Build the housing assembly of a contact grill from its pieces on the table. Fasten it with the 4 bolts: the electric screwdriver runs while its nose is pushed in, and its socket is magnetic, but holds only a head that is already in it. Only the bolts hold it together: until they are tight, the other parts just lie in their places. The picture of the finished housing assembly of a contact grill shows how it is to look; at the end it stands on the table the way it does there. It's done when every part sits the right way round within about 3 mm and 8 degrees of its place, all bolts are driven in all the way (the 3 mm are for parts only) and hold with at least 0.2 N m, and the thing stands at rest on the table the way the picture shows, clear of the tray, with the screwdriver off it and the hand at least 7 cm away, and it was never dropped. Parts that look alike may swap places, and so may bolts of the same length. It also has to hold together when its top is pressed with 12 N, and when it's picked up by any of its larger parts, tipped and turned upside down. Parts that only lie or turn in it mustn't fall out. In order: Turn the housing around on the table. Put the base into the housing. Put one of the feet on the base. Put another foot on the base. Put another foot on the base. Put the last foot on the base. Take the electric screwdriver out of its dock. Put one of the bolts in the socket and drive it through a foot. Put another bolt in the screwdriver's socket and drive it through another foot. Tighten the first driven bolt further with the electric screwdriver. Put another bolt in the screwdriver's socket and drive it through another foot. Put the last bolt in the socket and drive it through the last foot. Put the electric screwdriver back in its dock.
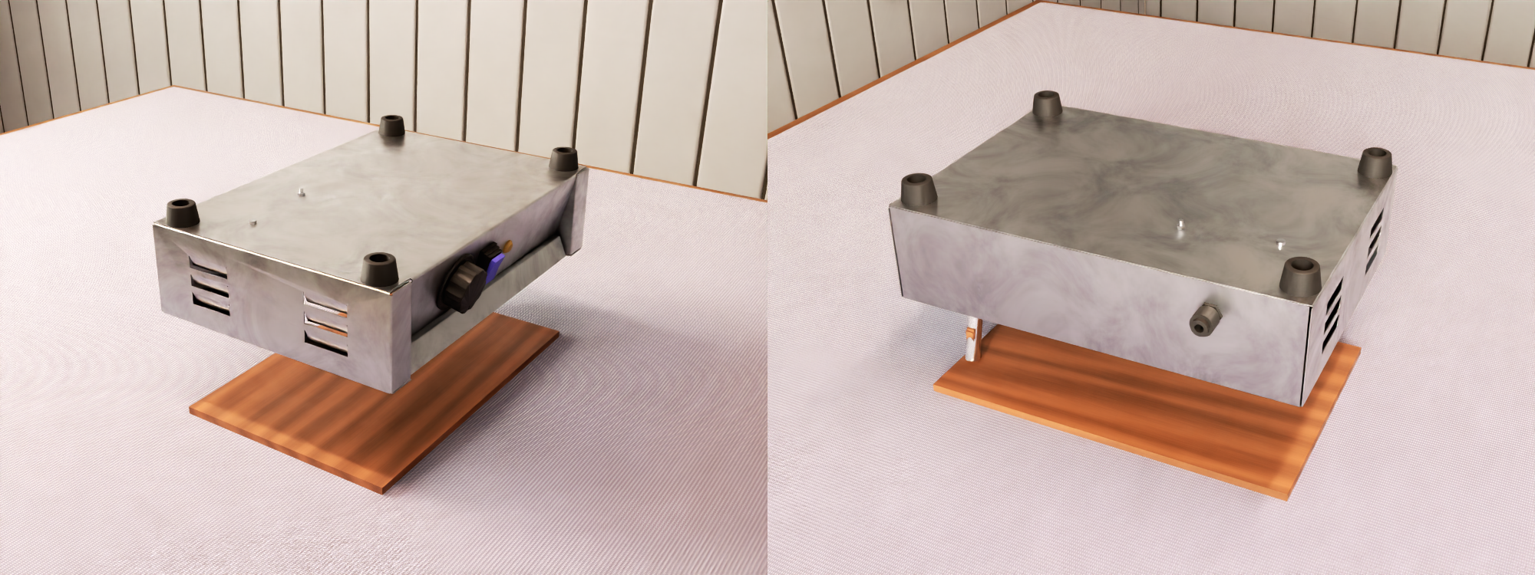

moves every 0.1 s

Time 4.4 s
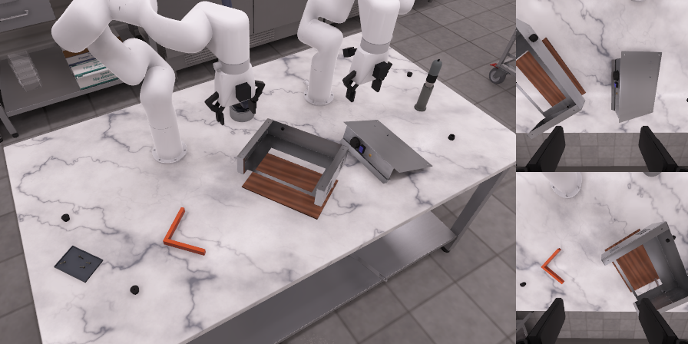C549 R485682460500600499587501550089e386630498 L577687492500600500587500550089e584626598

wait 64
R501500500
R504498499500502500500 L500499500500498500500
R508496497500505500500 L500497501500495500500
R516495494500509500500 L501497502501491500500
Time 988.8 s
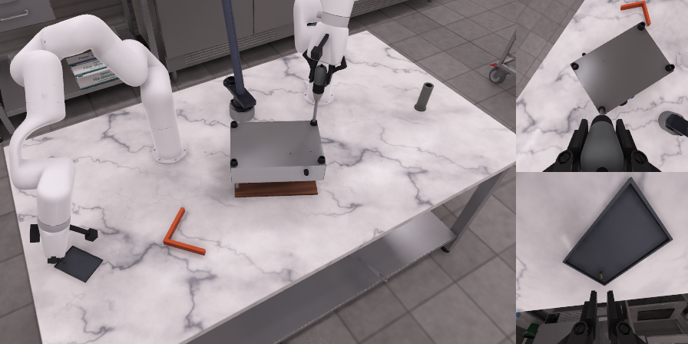C549 R356751389467594489530500405013e378637483 L545679498483594470412500548036e556632623

L500507501
hold
hold
hold
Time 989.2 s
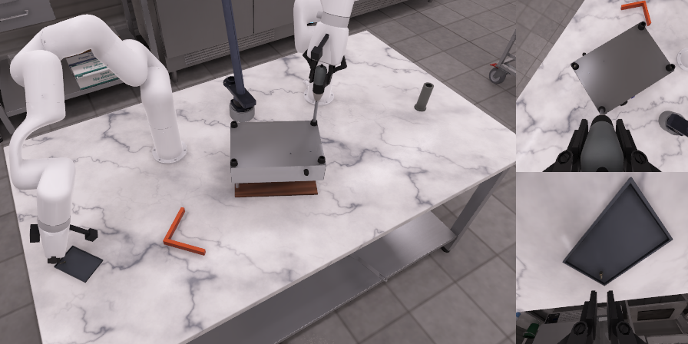C549 R356751389467594489530500405013e378637483 L545679498483594470412500548036e556632623

hold
hold
hold
L499507501
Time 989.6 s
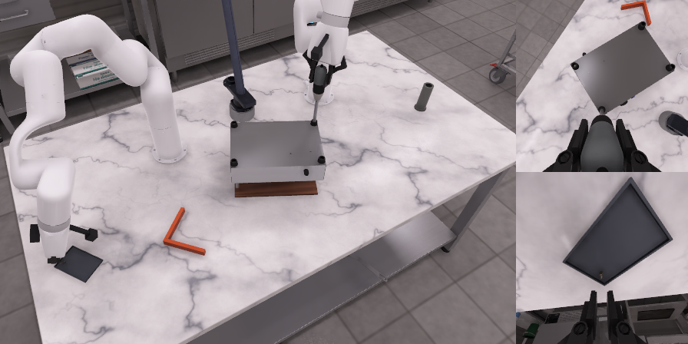C549 R356751389467594489530500405013e378637483 L545679498483594470412500548036e556632623

hold
hold
L500507501
hold
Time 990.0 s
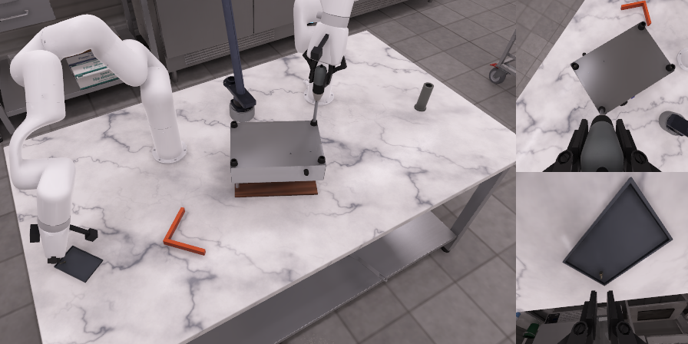C549 R356751389467594489530500405013e378637483 L545679498483594470412500548036e556632624

L501506501
hold
L500507502
hold
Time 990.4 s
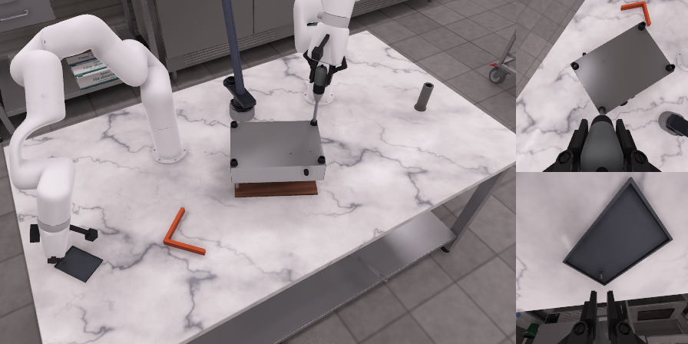C549 R356751389467594489530500405013e378637483 L545680498483594470412499548036e556632624

L498506502
hold
L498506501
hold
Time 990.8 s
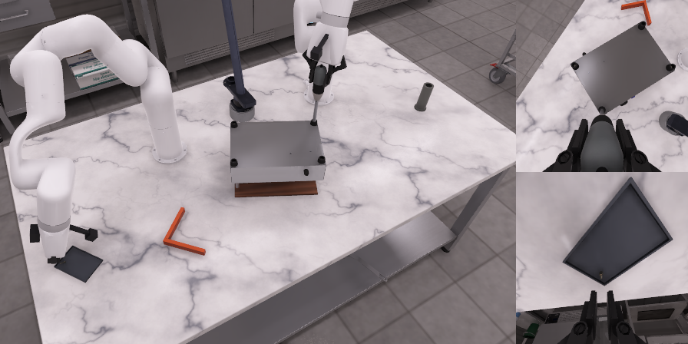C549 R356751389467594489530500405013e378637483 L545679498484594470412500548036e556632624

L500506500
hold
hold
hold
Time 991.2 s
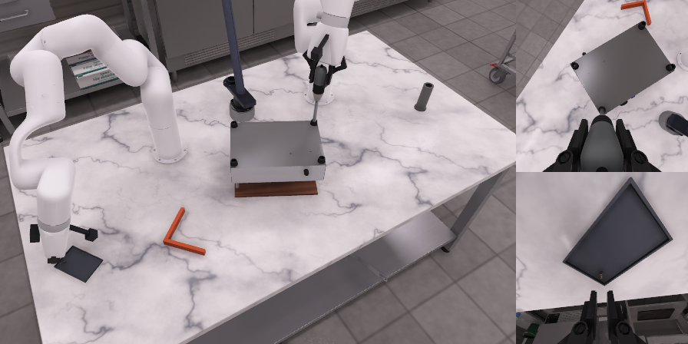C549 R356751389467594489530500405013e378637483 L545680498484594470412500548036e556632623

hold
Le509499500
hold
L500506501
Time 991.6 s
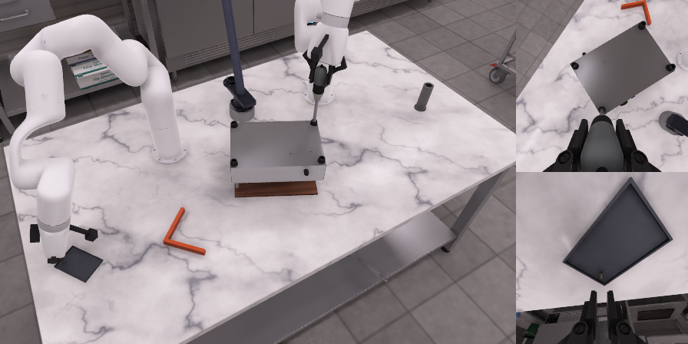C549 R356751389467594489530500405013e378637483 L545680498483594470412500548036e558632623

hold
L500507502
hold
L500506501
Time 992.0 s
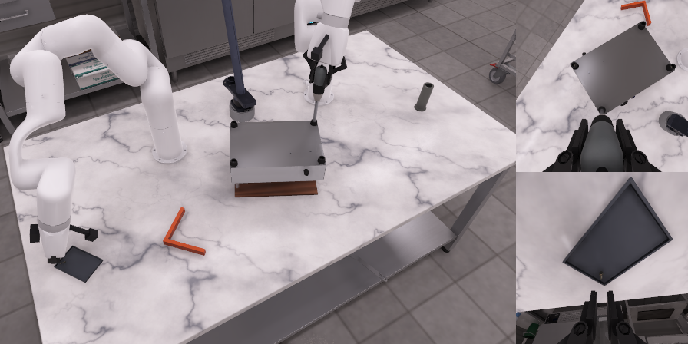C549 R356751389467594489530500405013e378637483 L545680498483594470412500548036e558632624

L500506501
hold
L500507501
hold
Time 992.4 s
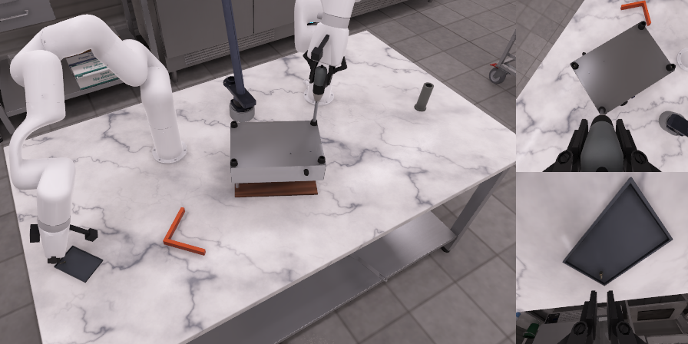C549 R356751389467594489530500405013e378637483 L545680498483594470412500548036e558632624

hold
hold
hold
L500507501
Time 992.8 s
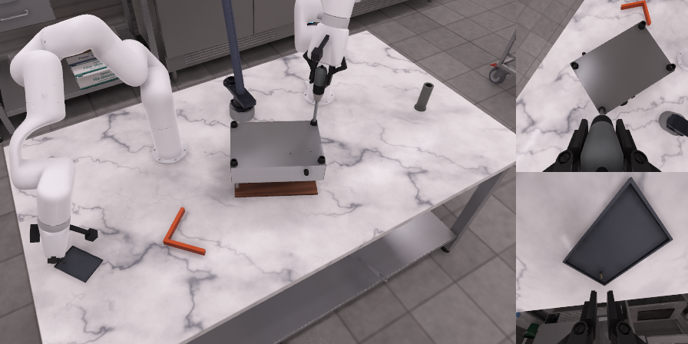C549 R356751389467594489530500405013e378637483 L545680498483594470412500548036e558632624

hold
hold
hold
L500507501
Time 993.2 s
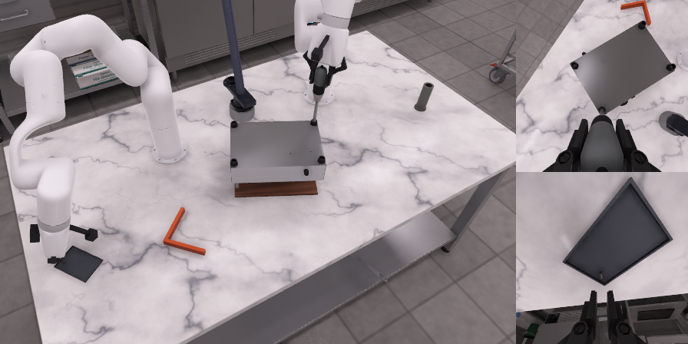C549 R356751389467594489530500405013e378637483 L545680498483594470412500548036e558632624

hold
hold
hold
L499507501
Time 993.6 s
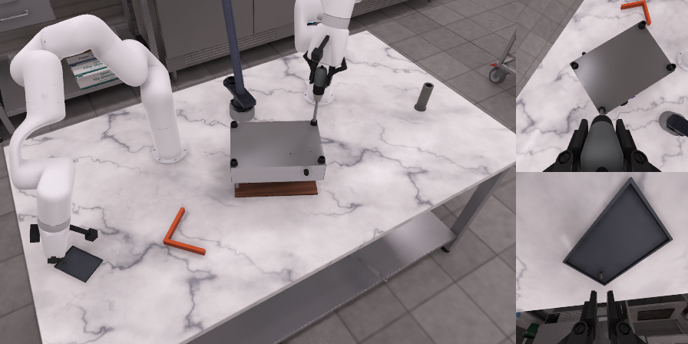C549 R356751389467594489530500405013e378637483 L545680498483594470412499548036e558632624

hold
hold
L500507501
hold
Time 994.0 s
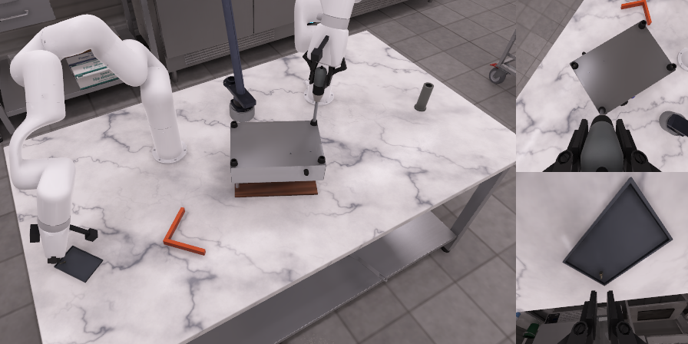C549 R356751389467594489530500405013e378637483 L545681498483594470412500548036e558632624

hold
L500507501
hold
hold
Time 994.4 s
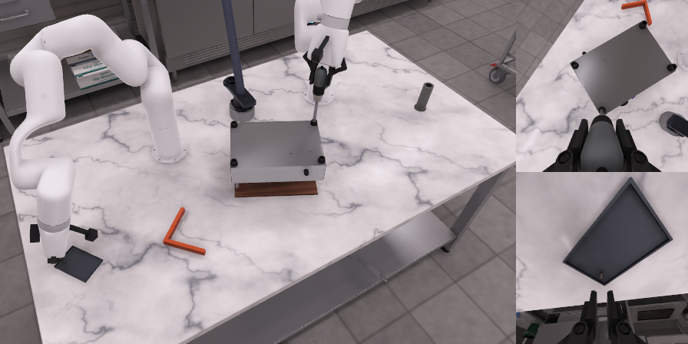C549 R356751389467594489530500405013e378637483 L545681498483594470412499547036e558632624

hold
hold
hold
L500507501
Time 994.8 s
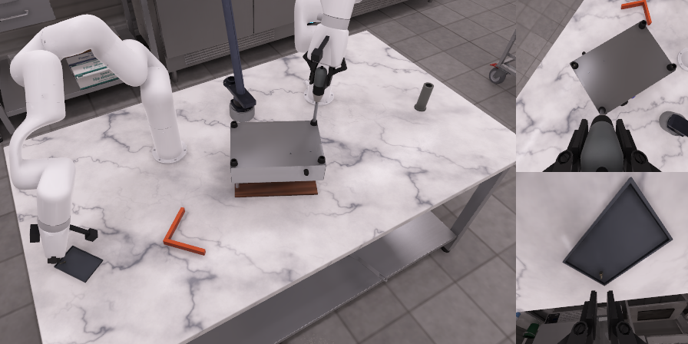C549 R356751389467594489530500405013e378637483 L545681498483594470412499548036e558632624

hold
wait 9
Le507499499
hold
L500506501
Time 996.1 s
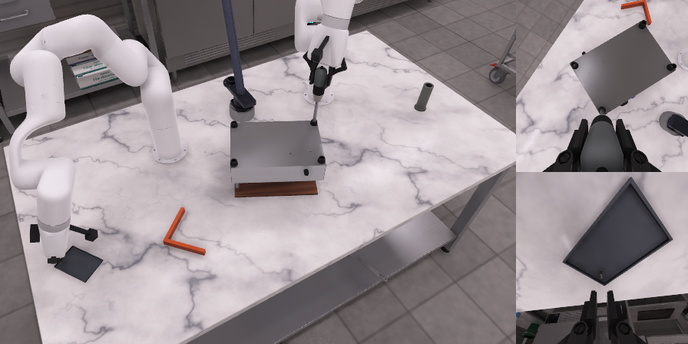C549 R356751389467594489530500405013e378637483 L545681498483594470412499548036e560632624

L500504501
L500502501
L500501500
L500501500
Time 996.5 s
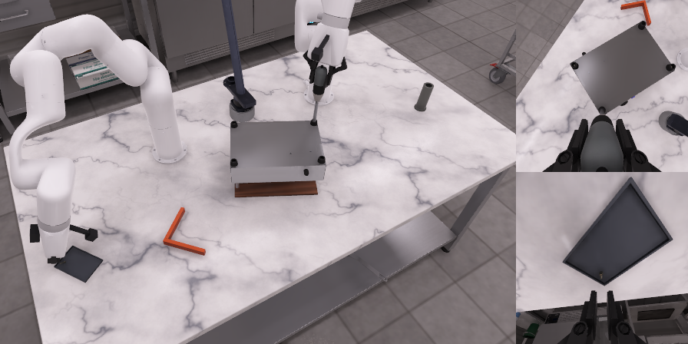C549 R356751389467594489530500405013e378637483 L545680498483594470412499548036e560632624

L500501500
L500500500
L500499500
L500498500
L500496500
L500494500
L500492500
L500489500
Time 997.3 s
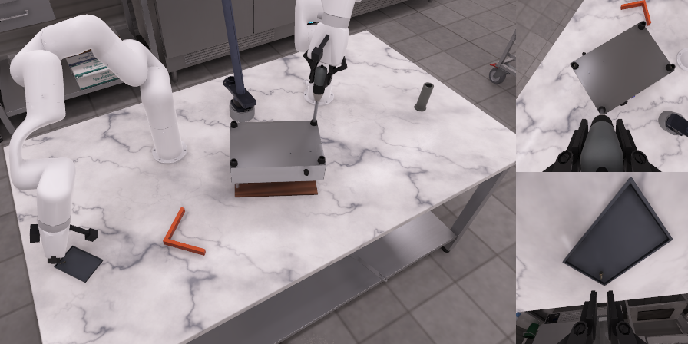C549 R356751389467594489530500405013e378637483 L545679498483594470412499548036e560632623

L500491500
L501494500
L501492500
hold
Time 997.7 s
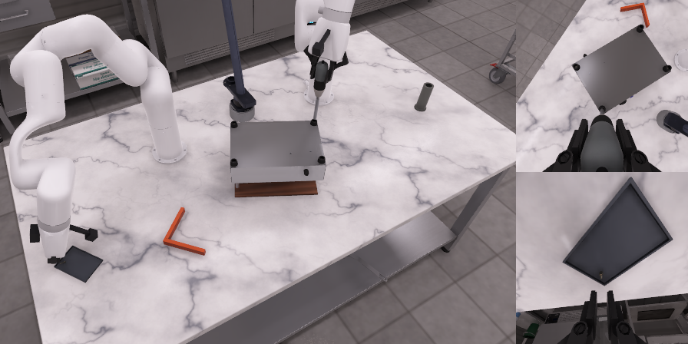C549 R356751389467594489530500405013e378637483 L545676498483594471412499548036e560631623

hold
hold
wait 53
R500501500
R500503500
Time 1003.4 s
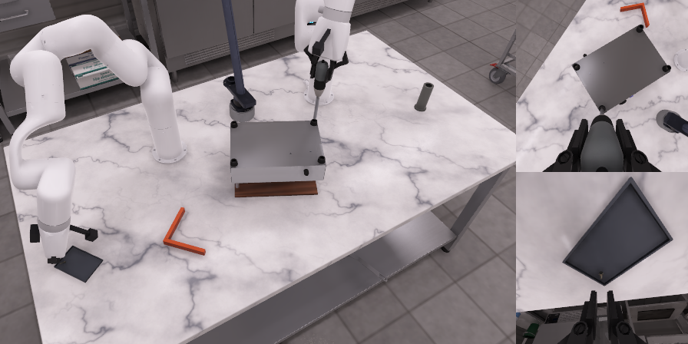C549 R356751389467594489530500405013e378637483 L545675498483594471412499548036e560631622

R499505500
R499505500
R499505500
R499505500
